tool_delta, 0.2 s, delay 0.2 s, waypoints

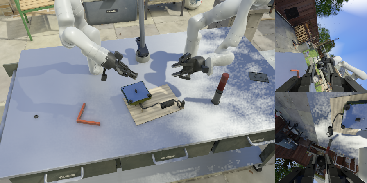R -27 738 777, 81 58 -11, -14 36 92, 22. L 181 722 789, -86 -13 -49, -7 -92 38, 33. Camera 1064, 0 74 67, 100 0 0

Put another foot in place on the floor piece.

R441479563498470497492 L500499500501500500500
